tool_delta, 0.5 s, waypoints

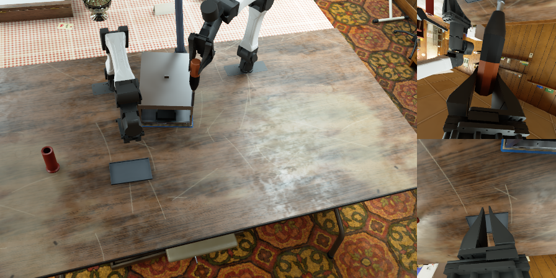R -185 1227 998, -1 100 0, 96 1 29, 11. L 44 1005 1115, -35 35 -87, 93 0 -37, 34. Camera 2071, 7 78 63, 100 -9 0

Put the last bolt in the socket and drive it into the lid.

R499499501500500500500 L500499500500500500490
